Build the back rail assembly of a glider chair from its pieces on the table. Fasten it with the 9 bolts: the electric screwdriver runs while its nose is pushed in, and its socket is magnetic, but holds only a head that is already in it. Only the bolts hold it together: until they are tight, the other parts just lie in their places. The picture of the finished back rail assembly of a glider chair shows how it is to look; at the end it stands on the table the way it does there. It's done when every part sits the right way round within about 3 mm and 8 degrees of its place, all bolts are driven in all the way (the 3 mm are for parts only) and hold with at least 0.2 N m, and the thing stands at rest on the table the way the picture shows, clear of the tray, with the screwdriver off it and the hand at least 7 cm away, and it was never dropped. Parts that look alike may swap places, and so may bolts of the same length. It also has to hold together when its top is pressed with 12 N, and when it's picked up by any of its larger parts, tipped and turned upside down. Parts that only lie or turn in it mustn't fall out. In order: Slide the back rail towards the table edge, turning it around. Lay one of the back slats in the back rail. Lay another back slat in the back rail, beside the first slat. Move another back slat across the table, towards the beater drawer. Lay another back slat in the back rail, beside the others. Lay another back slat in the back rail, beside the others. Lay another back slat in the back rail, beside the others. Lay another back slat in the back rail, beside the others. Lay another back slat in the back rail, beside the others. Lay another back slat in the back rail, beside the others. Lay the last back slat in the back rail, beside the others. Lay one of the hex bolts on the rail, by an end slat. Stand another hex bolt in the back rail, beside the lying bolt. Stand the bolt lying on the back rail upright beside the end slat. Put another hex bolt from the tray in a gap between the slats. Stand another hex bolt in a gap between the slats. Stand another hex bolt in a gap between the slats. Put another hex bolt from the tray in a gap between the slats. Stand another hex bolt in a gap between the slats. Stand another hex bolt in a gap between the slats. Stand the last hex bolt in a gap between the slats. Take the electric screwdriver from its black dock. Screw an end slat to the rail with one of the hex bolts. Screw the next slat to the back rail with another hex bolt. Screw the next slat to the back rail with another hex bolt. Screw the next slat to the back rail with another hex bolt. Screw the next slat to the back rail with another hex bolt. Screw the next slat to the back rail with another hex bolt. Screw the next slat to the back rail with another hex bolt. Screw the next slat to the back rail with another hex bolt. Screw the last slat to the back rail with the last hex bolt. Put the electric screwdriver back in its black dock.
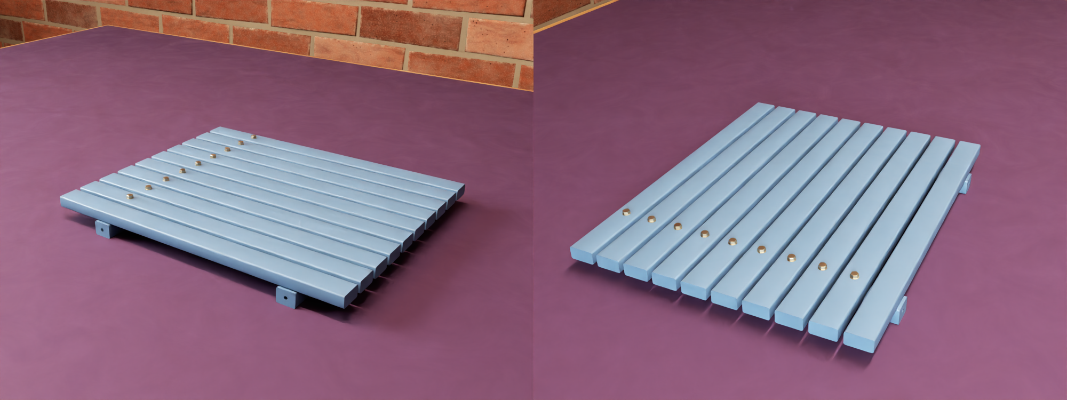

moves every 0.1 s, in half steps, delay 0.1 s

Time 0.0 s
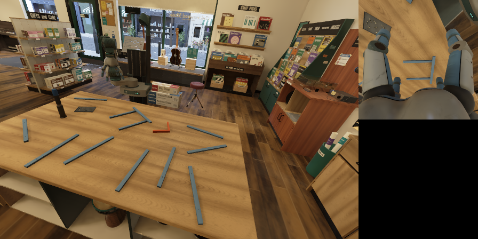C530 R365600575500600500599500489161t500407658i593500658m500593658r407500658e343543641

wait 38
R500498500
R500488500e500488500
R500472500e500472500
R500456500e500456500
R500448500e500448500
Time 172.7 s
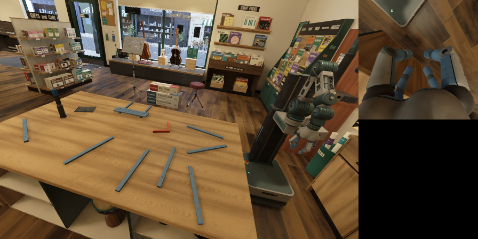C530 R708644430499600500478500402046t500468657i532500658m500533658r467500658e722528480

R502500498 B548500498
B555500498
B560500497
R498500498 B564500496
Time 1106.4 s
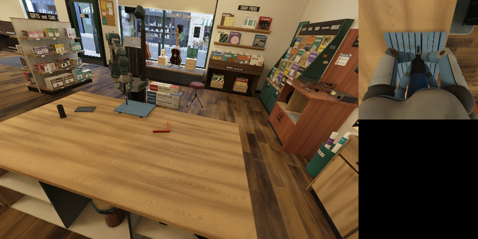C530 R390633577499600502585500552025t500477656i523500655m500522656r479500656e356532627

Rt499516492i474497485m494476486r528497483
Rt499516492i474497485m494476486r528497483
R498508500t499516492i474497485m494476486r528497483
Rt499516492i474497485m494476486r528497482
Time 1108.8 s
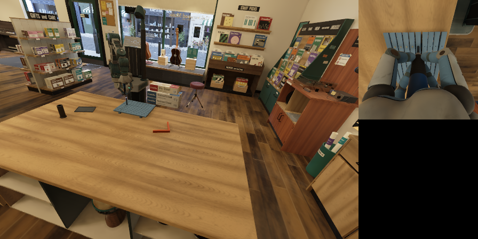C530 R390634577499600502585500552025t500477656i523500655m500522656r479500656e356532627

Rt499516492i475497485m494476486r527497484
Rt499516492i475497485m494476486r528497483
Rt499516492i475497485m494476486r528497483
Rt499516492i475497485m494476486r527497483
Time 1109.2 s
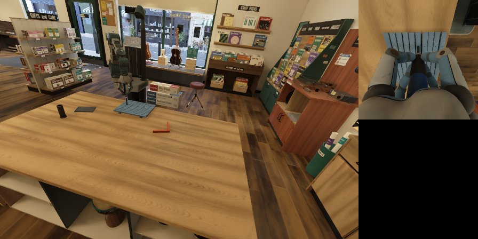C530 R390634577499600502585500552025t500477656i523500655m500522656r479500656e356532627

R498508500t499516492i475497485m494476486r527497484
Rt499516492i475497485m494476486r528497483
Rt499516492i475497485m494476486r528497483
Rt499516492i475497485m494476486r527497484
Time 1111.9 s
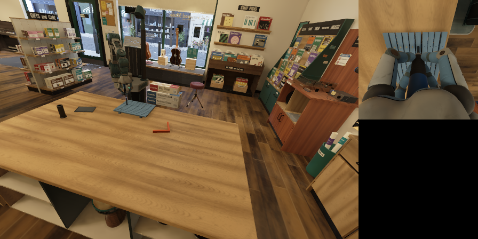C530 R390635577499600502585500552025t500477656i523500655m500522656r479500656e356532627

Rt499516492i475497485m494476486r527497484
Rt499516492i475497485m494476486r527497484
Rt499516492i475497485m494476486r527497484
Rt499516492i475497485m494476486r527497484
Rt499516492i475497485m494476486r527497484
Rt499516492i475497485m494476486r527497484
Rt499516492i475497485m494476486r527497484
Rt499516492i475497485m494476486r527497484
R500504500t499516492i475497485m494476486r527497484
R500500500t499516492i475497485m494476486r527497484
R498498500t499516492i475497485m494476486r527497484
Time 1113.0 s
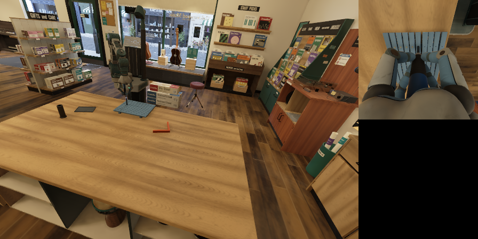C530 R390634577499600502585500552025t500477656i523500655m500522656r479500656e356532627

R498496500t499516492i475497485m494476486r528497483
R498494500t499516492i475497485m494476486r527497484
R498492500t499516492i475497485m494476486r527497483
R498488500t499516492i475497485m494476486r528497483
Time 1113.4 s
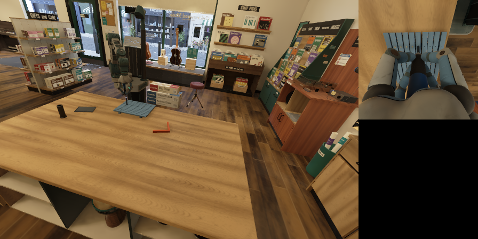C530 R390633577499600502585500552025t500477656i523500655m500522656r478500656e356532628

R500486500t499516492i475497485m494476486r528497483
R500490500t499516492i475497485m494476486r528497483
Rt499516492i475497485m494476486r528497483
Rt499516492i475497485m494476486r528497483
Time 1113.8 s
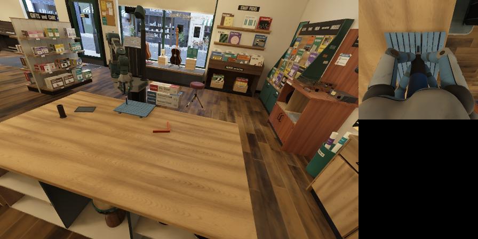C530 R390631577499600502585500552025t500477656i523500655m500522656r479500656e355532628

Rt499516492i475497485m494476486r528497483
Rt499516492i475497485m494476486r528497483
Rt499516492i475497485m494476486r528497483
Rt499516492i475497485m494476486r528497483
Rt499516492i475497485m494476486r528497483
Rt499516492i475497485m494476486r528497483
Rt499516492i475497485m494476486r528497483
Rt499516492i475497485m494476486r528497483
Rt499516492i475497485m494476486r528497483
Rt499516492i475497485m494476486r528497483
Rt499516492i475497485m494476486r528497483
Rt499516492i475497485m494476486r528497483
Rt499516492i475497485m494476486r528497483
Rt499516492i475497485m494476486r528497483
Rt499516492i475497485m494476486r528497483
Rt499516492i475497485m494476486r528497483
Rt499516492i475497485m494476486r528497483
Rt499516492i475497485m494476486r528497483
Rt499516492i475497485m494476486r528497483
Rt499516492i475497485m494476486r528497483
Rt499516492i475497485m494476486r528497483
Rt499516492i475497485m494476486r528497483
Rt499516492i475497485m494476486r528497483
Rt499516492i475497485m494476486r528497483
Rt499516492i475497485m494476486r528497483
Rt499516492i475497485m494476486r528497483
Rt499516492i475497485m494476486r528497483
Rt499516492i475497485m494476486r528497483
Rt499516492i475497485m494476486r528497483
Rt499516492i475497485m494476486r528497483
Rt499516492i475497485m494476486r528497483
Rt499516492i475497485m494476486r528497483
Rt499516492i475497485m494476486r528497483
Rt499516492i475497485m494476486r528497483
Rt499516492i475497485m494476486r528497483
Rt499516492i475497485m494476486r528497483
Rt499516492i475497485m494476486r528497483
Rt499516492i475497485m494476486r528497483
Rt499516492i475497485m494476486r528497483
Rt499516492i475497485m494476486r528497483
Rt499516492i475497485m494476486r528497483
Rt499516492i475497485m494476486r528497483
Rt499516492i475497485m494477486r528497483
Rt499516491i475497485m494477486r528497483
Rt499516491i475497485m494476486r528497483
Rt499516492i475497485m494476486r528497483
R510498498t499516492i475497485m494476486r528497483
R525498494t499516492i475497485m494476486r528497483
R548498488t499516492i475497485m494476486r528497483
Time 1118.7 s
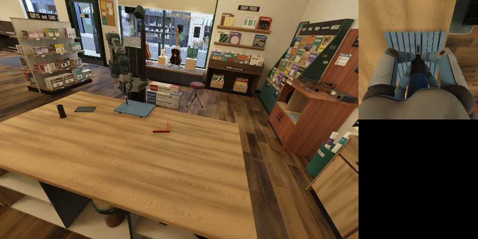C530 R392631576499600502585500552025t500477656i523500655m500522656r479500656e357532627

R570500484t499516492i475497485m494476486r528497483
R586500480t499516492i475497485m494476486r528497483
R591500477t499516492i475497485m494477486r528497483
R589498477t499516492i475497485m494477486r528497483
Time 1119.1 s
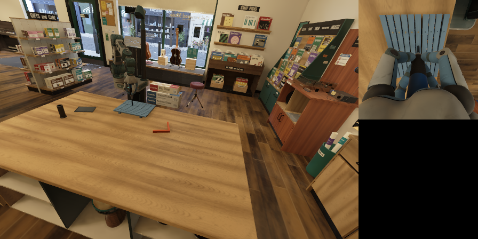C530 R406632572499600502585500552025t500477656i523500655m500522656r479500656e365533622

R588496482t499516492i475497485m494476486r528497483
R577496485t499516492i475497485m494477486r528497483
R557498489t499516492i475497485m494477486r528497483
R533498492t499516492i475497485m494477486r528497483
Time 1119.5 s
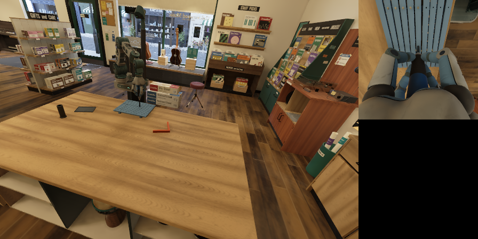C530 R424632568498600502585500552025t500477656i523500655m500522656r479500656e379536616

R514498497t499516492i475497485m494477486r528497483
Rt499516492i475497485m494477486r528497483
Rt499516492i475497485m494477486r528497483
Rt499516492i475497485m494477486r528497483
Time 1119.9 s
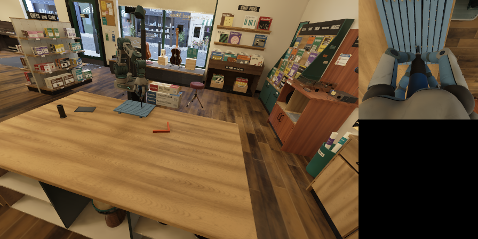C530 R427632568499600502585500552025t500477656i523500655m500522656r479500656e382537614

Rt499516492i475497485m494477486r528497483
Rt499516492i475497485m494477486r528497483
Rt499516492i475497485m494477487r528497483
Rt499516492i475497485m494477487r528497483
Rt499516492i475497485m494477487r528497483
Rt499516492i475497485m494477487r528497483
Rt499516492i475497485m494477487r528497483
Rt499516492i475497485m494477487r528497483
Rt499516492i475497485m494477487r528497483
Rt499516492i475497485m494477487r528497483
Rt499516492i475497485m494477487r528497483
Rt499516492i475497485m494477487r528497483
Rt499516492i475497485m494477487r528497483
Rt499516492i475497485m494477487r528497483
Rt499516492i475497485m494477487r528497483
Rt499516492i475497485m494477487r528497483
Rt499516492i475497485m494477487r528497483
Rt499516492i475497485m494477487r528497483
Rt499516492i475497485m494477487r528497483
Rt499516492i475497485m494477487r528497483
Rt499516492i475497485m494477487r528497483
Rt499516492i475497485m494477487r528497483
Rt499516492i475497485m494477487r528497483
Rt499516492i475497485m494477487r528497483
Rt499516492i475497485m494477487r528497483
Rt499516492i475497485m493477487r528497483
R499496496t499516492i475497485m493477487r528497483
R498496490t499516492i475497485m493477487r528497483
R497498488t499516492i475497485m493477487r528497483
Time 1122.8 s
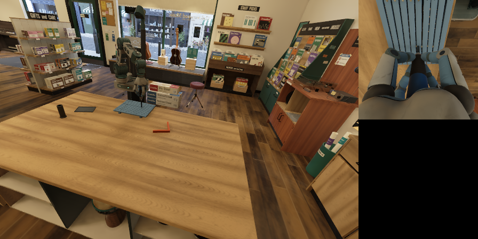C530 R427631567499600502585500552025t500477656i523500655m500522656r479500656e382538614

R498500490t499516492i475497485m493477487r528497483
R498500492t499516492i475497485m493477487r528497483
R499502496t499516492i475497485m493477487r528497483
R500502500t499516492i475497485m493477487r528497483
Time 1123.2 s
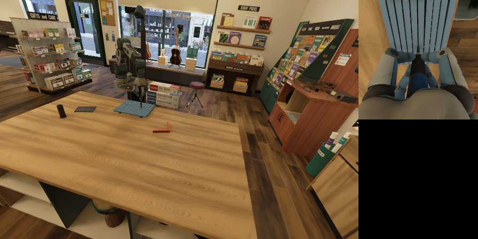C530 R426632565499600502585500552025t500477656i523500655m500522656r479500656e382538613

R500502502t499516492i475497485m493477487r528497483
R500502502t499516492i475497485m493477487r528497483
R500504500t499516492i475497485m493477487r528497483
R500506500t499516492i475497485m493477487r528497483
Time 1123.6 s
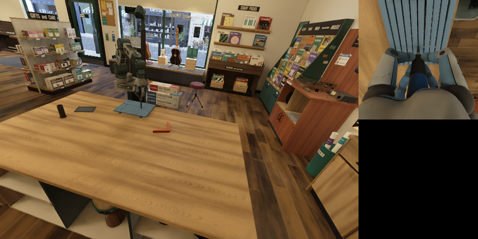C530 R427633565499600502585500552025t500477656i523500655m500522656r479500656e382538613

R500506500t499516492i475497485m493477487r528497483
R500510500t499516492i475497485m493477487r528497483
R498512500t499516492i475497485m493477487r528497483
R498512500t499516492i475497485m493477487r528497483
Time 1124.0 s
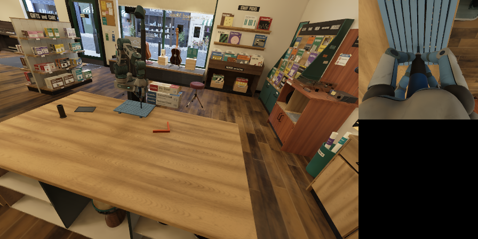C530 R427634565499600502585500552025t500477656i523500655m500522656r479500656e383538612

Rt499516492i475497485m493477487r527497483
Rt499516492i475497485m493477487r527497483
Rt499516492i475497485m493477487r528497483
Rt499516492i475497485m493477487r528497483
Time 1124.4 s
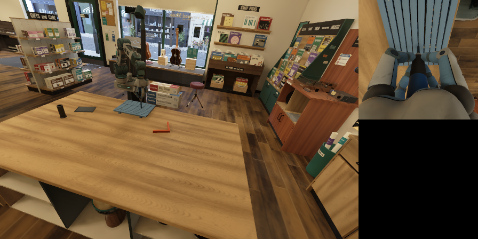C530 R426634565499600502585500552025t500477655i523500655m500522656r479500656e383539612

Rt499516492i475497485m493477487r527497483
Rt499516492i475497485m493477487r527497484
Rt499516492i475497485m493477487r527497483
Rt499516492i475497485m493477487r528497483
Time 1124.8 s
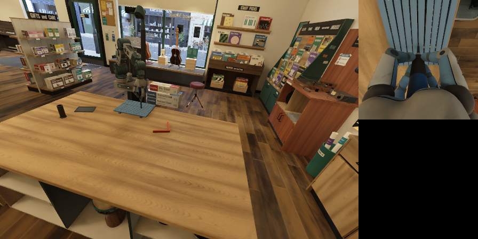C530 R426634565499600502585500552025t500477655i523500655m500522656r479500656e383539612

Rt499516492i475497485m493477487r528497483
R500500502t499516492i475497485m493477487r527497483
R500492502t499516492i475497485m493477487r527497483
R500484502t499516492i475497485m493477487r527497483
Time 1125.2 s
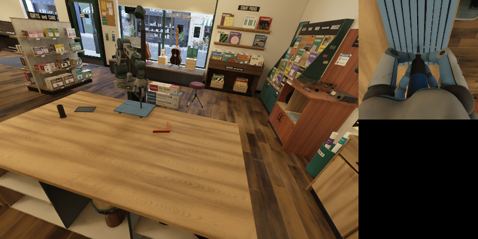C530 R426634565499600502585500552025t500477656i523500655m500522656r479500656e383538612

R500474502t499516492i475497485m493477487r528497483
R497464503t499516492i475497485m493477487r528497483
R491466504t499516492i475497485m493477487r528497483
R472474513t499516492i475497485m493477487r528497483
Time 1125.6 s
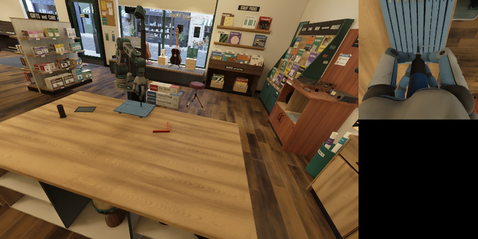C530 R426628566499600501585500552025t500477656i523500655m500522656r479500656e381537615

R447484528t499516492i475497485m493477487r528497483
R426490540t499516492i475497485m493477487r528497483
R416496544t499516492i475497485m493477487r528497483
R414500545t499516492i475497485m493477487r528497483
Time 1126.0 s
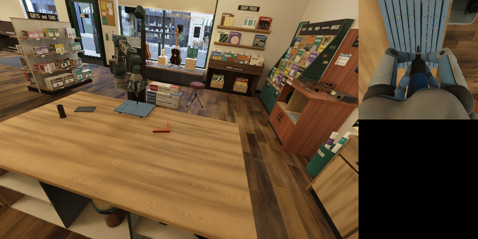C530 R414626572499600501585500552025t500477656i523500655m500522656r479500656e372534620

R412502545t499516492i475497485m493477487r528497483
R424504540t499516492i475497485m493477487r528497483
R444504531t499516492i475497485m493477487r528497483
R468504519t499516492i475497485m493477487r528497483
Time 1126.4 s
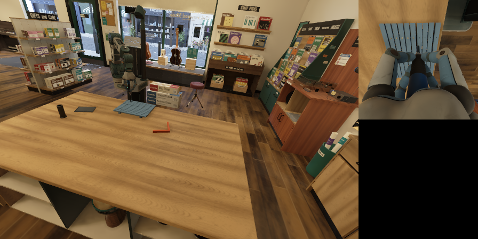C530 R396627582499600501585500552025t500477656i523500655m500522656r479500656e356531632

R487502507t499516492i475497485m493477487r528497483
R498502500t499516492i475497485m493477487r528497483
Rt499516492i475497485m493477487r528497483
R500498500t499516492i475497485m493477487r528497483
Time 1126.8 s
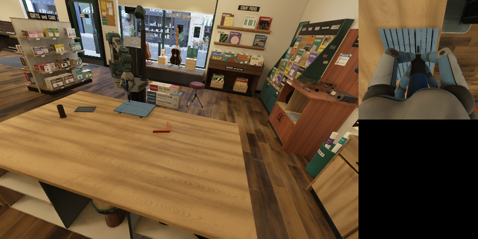C530 R394628583499600502585500552025t500477656i523500655m500522656r479500656e355531633

Rt499516492i475497485m493477487r528497483
Rt499516492i475497485m493477487r528497483
Rt499516492i475497485m493477487r528497483
Rt499516492i475497485m493477487r528497483
Rt499516492i475497485m493477487r528497483
Rt499516492i475497485m493477487r528497483
Rt499516492i475497485m493477487r528497483
Rt499516492i475497485m493477487r528497483
Rt499516492i475497485m493477487r528497483
Rt499516492i475497485m493477487r528497483
Rt499516492i475497485m493477487r528497483
Rt499516492i475497485m493477487r528497483
Rt499516492i475497485m493477487r528497483
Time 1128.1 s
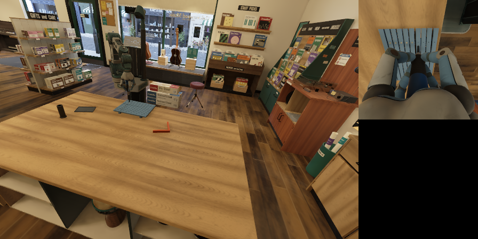C530 R394628583499600502585500552025t500477656i523500655m500522656r479500656e355531633

Rt499516492i475497485m493477487r528497483
Rt499516492i475497485m493477487r528497483
Rt499516492i475497485m493477487r528497483
Rt499516492i475497485m493477487r528497483
Rt499516492i475497485m493477487r528497483
R494498501t499516492i475497485m493477487r528497483
R486500503t499516492i475497485m493477487r528497483
R485500504t499516493i475497485m493477488r528497483
R486500503t499516493i475497485m493477488r528497483
R492500502t499516492i475497484m493477487r528497482
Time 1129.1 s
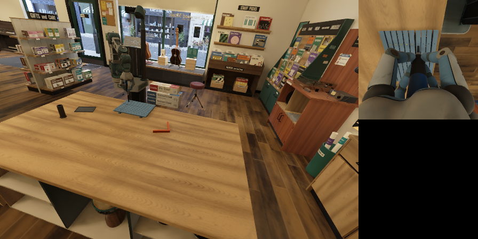C530 R392628583499600502585500552026t500477656i523500655m500522656r479500656e354531634

R497502503t499516492i475497485m493477487r528497483
Rt499516492i475497485m493477487r528497483
R500500500t499516492i475497485m493477487r528497483
R500500500t499516492i475497485m493477487r528497483
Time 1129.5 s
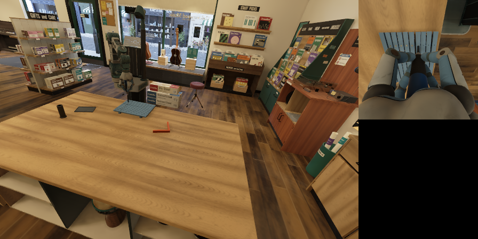C530 R391629584499600502585500552025t500477656i523500655m500522656r479500656e353531634

R500502500t499516492i475497485m493477487r528497483
Rt499516492i475497485m493477487r528497483
R500502500t499516492i475497485m493477487r528497483
R498504500t499516492i475497485m493477487r528497483
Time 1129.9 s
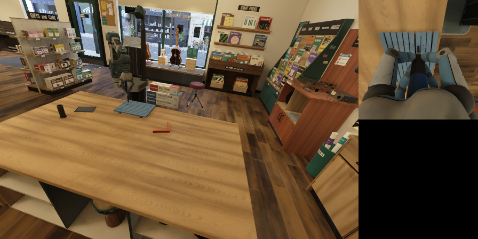C530 R391629583499600502585500552025t500477656i523500655m500522656r479500656e353531633

R498504500t499516492i475497485m493477487r528497483
Rt499516492i475497485m493477487r528497483
Rt499516492i475497485m493477487r528497483
R500498502t499516492i475497485m493477487r528497483
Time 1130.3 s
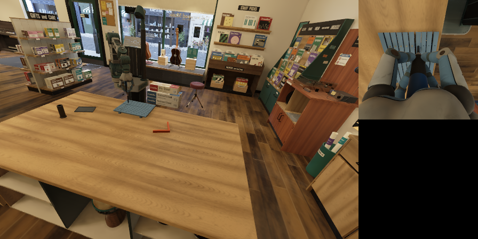C530 R391630583499600502585500552025t500477656i523500655m500522656r479500656e353531633

Rt499516492i475497485m493477487r528497483
Rt499516492i475497485m493477487r528497483
R500498500t499516492i475497485m493477487r528497483
Rt499516492i475497485m493477487r528497483
Rt499516492i475497485m493477487r528497483
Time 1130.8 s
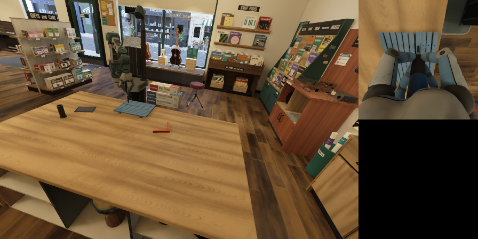C530 R391630584499600502585500552025t500477656i523500655m500522656r479500656e353531633

Rt499516492i475497485m493477487r528497483
Rt499516492i475497485m493477487r528497483
Rt499516492i475497485m493477487r528497483
Rt499516492i475497485m493477487r528497483
Rt499516492i475497485m493477487r528497483
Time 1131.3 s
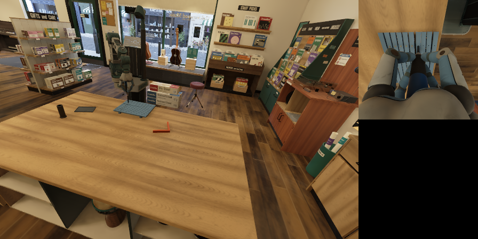C530 R391630584499600502585500552025t500477656i523500655m500522656r479500656e353531633

R500500498t499516492i475497485m493477487r528497483
R499502496t499516492i475497485m493477487r528497483
R499502496t499516492i475497485m493477487r528497483
R499500496t499516492i475497485m493477487r528497483
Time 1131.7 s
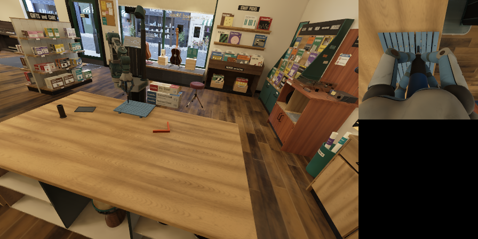C530 R391631583499600502585500552025t500477656i523500655m500522656r479500656e354531633

R500498498t499516492i475497485m493477487r528497483
Rt499516492i475497485m493477487r528497483
Rt499516492i475497485m493477487r528497483
Rt499516492i475497485m493477487r528497483
Rt499516492i475497485m493477487r528497483
Rt499516492i475497485m493477487r528497483
R500500500t499516492i475497485m493477487r528497483
R500504500t499516492i475497485m493477487r528497483
